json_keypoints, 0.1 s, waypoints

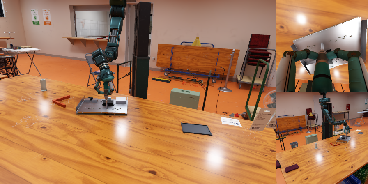R 186 474 115, -1 0 -100, 54 -84 -1, 24, tips 0 -20 136, 18 11 136, -17 10 136. Base. Camera 199 1485 494, -19 -92 -34, -98 19 5
{"arm": {"points": [187.8, 474.2, 235.4, 174.4, 492.9, 115.6, 198.2, 456.1, 115.2], "thumb": [0.0, -20.0, 135.9], "index": [18.4, 10.6, 135.8], "middle": [-16.8, 9.7, 135.9]}, "base": [0.0, 0.0, 0.000]}

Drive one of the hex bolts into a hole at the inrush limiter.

{"arm": {"points": [186.9, 473.8, 235.2, 178.0, 486.7, 115.3, 194.3, 462.0, 115.1], "thumb": [0.0, -10.6, 130.9], "index": [-5.5, 3.7, 117.0], "middle": [5.2, -0.3, 117.9]}, "base": [0.3, 0.0, -0.001]}
